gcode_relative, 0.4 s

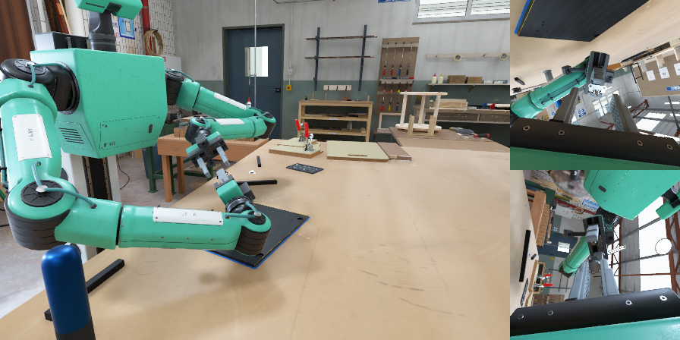R 506 -48 155, -71 64 30, -13 -54 83, 17. L 464 -18 169, 72 -60 -34, 68 55 48, 49. Base. Camera 913 -687 391, -43 86 -28, 90 44 0

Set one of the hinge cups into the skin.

T1 G91 G1 X0.3 Y0.3 Z0.1 A0.0 B0.0 C0.0 S0.0
T2 G91 G1 X1.0 Y-0.3 Z-0.5 A-0.1 B0.1 C0.0 S44.0
